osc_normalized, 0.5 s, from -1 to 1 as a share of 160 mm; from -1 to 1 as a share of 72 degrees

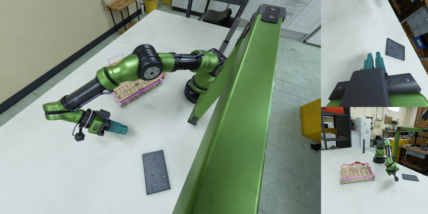R 210 405 87, -70 -29 -66, -71 39 58, 11. Camera 12 444 528, 23 -41 -88, -87 -49 0

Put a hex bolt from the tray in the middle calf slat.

[-0.639, 0.168, -0.089, -0.327, -0.125, -0.122, 0.77]
